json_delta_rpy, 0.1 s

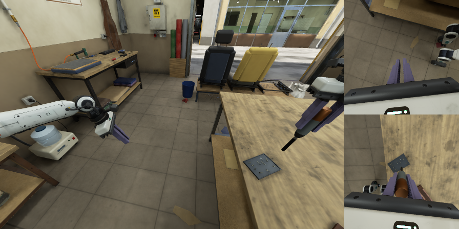R 540 -401 1047, 0 1 -100, -17 -98 0, 30. L 486 328 860, 15 -33 -93, -90 -44 1, 10. Base. Camera 156 17 1338, 77 15 -63, 20 -98 0

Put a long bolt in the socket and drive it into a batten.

{"right": {"position": {"x": 0.1, "y": 0.6, "z": 0.2}, "grip": 0.00}, "left": {"position": {"x": -0.3, "y": 0.5, "z": 0.2}}, "base": {"forward": 21.1, "left": 0.0, "turn_left": 0.0}}
